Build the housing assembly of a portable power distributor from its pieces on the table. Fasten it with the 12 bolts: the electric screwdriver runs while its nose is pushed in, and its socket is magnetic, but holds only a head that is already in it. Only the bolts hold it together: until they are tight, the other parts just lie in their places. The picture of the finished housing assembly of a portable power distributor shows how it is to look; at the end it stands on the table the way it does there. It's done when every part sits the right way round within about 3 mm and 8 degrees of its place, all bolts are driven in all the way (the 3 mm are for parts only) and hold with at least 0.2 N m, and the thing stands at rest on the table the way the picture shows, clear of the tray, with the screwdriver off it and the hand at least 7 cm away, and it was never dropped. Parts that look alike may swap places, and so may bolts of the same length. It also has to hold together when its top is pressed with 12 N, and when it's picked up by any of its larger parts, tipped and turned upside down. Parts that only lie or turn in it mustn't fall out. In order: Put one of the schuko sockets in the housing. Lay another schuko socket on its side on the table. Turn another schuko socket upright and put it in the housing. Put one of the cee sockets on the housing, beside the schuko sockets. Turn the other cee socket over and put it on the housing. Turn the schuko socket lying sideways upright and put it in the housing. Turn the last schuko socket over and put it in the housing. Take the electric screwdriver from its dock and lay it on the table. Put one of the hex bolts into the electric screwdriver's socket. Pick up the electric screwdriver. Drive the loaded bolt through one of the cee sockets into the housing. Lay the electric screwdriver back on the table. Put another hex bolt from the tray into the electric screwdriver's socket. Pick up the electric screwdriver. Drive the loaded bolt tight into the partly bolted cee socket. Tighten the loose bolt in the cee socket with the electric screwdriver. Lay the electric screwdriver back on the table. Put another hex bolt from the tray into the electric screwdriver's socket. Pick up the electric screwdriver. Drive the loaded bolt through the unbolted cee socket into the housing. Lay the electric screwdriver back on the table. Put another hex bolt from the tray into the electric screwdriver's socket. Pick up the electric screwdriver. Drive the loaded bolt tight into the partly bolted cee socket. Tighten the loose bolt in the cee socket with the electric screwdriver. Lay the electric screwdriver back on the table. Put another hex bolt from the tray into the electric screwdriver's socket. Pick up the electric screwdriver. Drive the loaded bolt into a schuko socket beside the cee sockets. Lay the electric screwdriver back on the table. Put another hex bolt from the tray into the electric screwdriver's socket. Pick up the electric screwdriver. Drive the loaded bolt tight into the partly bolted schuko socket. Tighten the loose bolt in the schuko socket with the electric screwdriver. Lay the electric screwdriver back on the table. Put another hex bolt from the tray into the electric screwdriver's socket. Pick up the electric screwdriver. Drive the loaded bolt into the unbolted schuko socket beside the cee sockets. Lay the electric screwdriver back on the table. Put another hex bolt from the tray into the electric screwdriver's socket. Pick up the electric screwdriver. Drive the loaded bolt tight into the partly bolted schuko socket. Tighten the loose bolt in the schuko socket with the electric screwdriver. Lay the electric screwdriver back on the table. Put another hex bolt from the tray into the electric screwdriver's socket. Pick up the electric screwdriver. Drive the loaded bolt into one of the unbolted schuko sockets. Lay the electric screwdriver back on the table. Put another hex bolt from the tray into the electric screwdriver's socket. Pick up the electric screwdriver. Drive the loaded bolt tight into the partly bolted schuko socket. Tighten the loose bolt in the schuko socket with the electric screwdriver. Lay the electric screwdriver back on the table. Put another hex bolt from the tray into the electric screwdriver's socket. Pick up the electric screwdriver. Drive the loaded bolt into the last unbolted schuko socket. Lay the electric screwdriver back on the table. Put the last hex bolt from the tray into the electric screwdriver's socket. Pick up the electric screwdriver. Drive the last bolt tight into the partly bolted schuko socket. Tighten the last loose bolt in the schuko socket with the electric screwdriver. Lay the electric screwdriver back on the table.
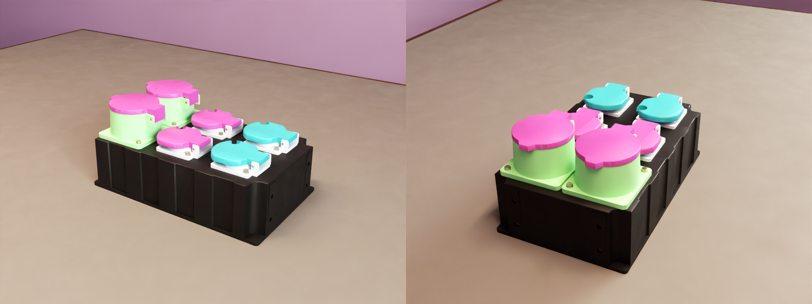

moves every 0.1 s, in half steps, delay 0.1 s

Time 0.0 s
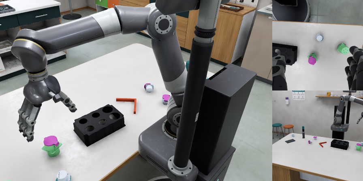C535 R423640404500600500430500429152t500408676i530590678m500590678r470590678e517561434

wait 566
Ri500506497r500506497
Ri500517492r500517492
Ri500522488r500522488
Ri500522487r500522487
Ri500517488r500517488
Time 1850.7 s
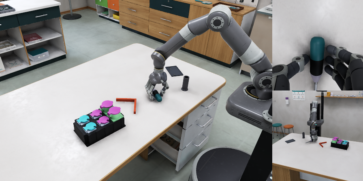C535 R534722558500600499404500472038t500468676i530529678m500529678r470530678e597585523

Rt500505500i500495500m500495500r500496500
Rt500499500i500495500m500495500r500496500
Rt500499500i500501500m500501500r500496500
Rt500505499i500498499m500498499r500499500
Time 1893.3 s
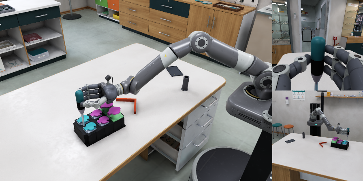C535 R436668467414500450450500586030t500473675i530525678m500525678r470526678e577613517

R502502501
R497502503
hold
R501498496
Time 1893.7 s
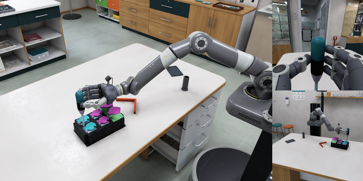C535 R436669467414500450450500586030t500473675i530525678m500525678r470526678e577614517

R505496497
R506498502
R502500507
R498498506
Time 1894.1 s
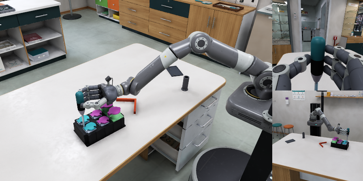C535 R437669467414500450450500586030t500473675i530525678m500525678r470526678e577613517

R497498500
R501498496
R505498494
R507500498
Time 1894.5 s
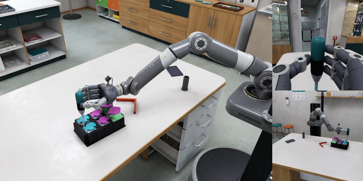C535 R436669467414500450450500586030t500473675i530525678m500525678r470526678e577614517

R503500503
R498500506
R496502502
R498502496
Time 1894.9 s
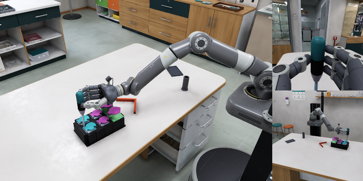C535 R437669467414499450450500586030t500473675i530525678m500525678r470526678e577614517

hold
R501504498
R503504503
Rt500523491
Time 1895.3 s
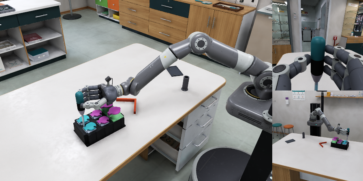C535 R436669466414499450450500586030t500473675i530525678m500525678r470526678e577614517

hold
R500504500
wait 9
R500502500
R500498500
R500494500
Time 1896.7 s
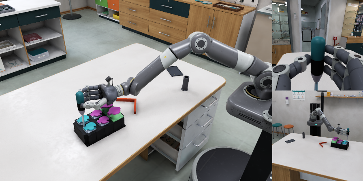C535 R437669467414499450450500586030t500473675i530525678m500525678r470526678e577614517

R503492500
R503490500
hold
hold
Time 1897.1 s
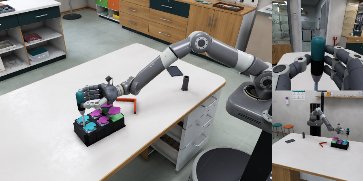C535 R437668467414500450450500586030t500473675i530525678m500525678r470526678e577613517

hold
hold
hold
hold
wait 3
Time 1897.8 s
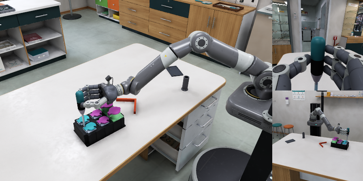C535 R437668467414500450450500586030t500473675i530525678m500525678r470526678e577613517

hold
hold
hold
hold
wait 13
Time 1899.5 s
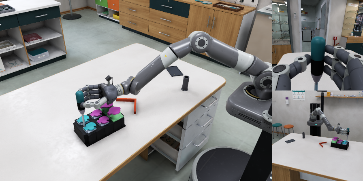C535 R437668467414500450450500586030t500473675i530525678m500525678r470526678e577613517

hold
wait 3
Rr500487495
hold
hold
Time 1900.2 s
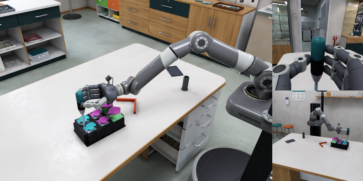C535 R437668467414500450450500586030t500473675i530525678m500525678r470526677e577613517

hold
Rr500487496
hold
hold
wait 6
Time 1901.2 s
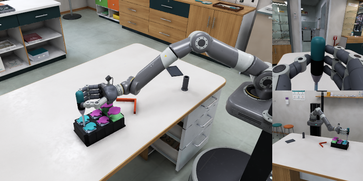C535 R437668467414500450450500586030t500473675i530525678m500525678r470526677e577613517

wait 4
Rt500523492
Rm500485495
hold
hold
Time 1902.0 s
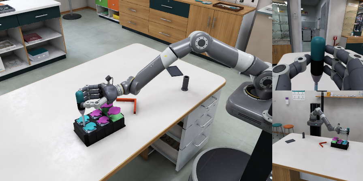C535 R437668467414500450450500586030t500472675i530525678m500525678r470525677e577613517

Rm500486495
hold
hold
hold
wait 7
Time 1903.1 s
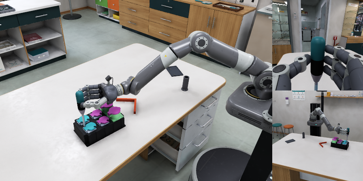C535 R437668467414500450450500586030t500472675i530525678m500525678r470525677e577613517

R500498503
R500500503
hold
hold
R497500500
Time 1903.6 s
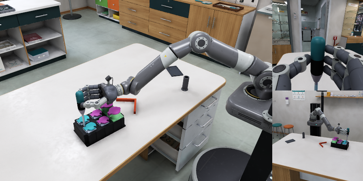C535 R437668467414500450450500586030t500472675i530525678m500525678r470525677e577613517

R498502499
R504502498
hold
R503498505
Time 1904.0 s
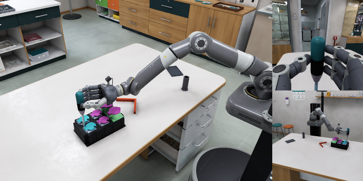C535 R437669467414500450450500586030t500472676i530525678m500525678r470526677e577613517

R498500506
R496500502
R498500496t500524491
R502500494
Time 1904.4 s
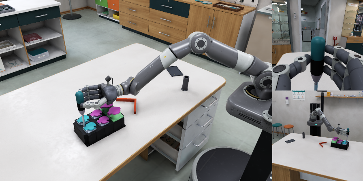C535 R436669467414500450450500586030t500472676i530525678m500525678r470525677e577614517

R506496500
R505496504
R500496506
R496498502
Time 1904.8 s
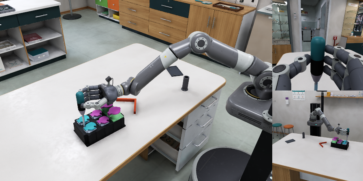C535 R437669467414500450450500586030t500472676i530525678m500525678r470525677e577614517

R496500499
R503500497
R507498498
R504498501
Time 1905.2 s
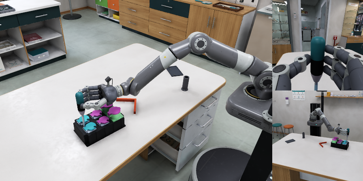C535 R437670467414500450450500586030t500472676i530525678m500525678r470525677e576614517

R500500503
hold
hold
R502496501
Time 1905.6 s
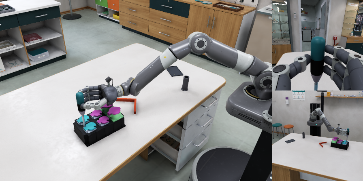C535 R437670467414500450450500586030t500472676i530525678m500525678r470525677e576614517

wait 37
Rr500488497
hold
hold
Rr500488496
hold
R502498501
R500500503
R500500500
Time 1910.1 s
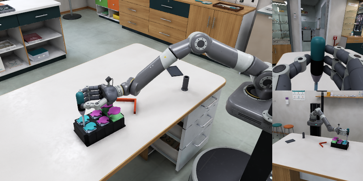C535 R437670467414500450450500586030t500472676i530525678m500525678r470525677e577614517

R500502497
R504500498
R507498504
R502498507
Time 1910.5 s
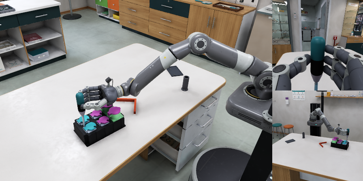C535 R437671467414500450450500586030t500472676i530525678m500525678r470525677e577614518

R495498506
R494498500
R497498495
R504498495m500487496
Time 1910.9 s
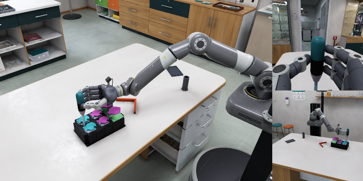C535 R436671468414500450450500586030t500472676i530525678m500525678r470525677e576615518

R507500501
R503498505
R498498506
R496500499
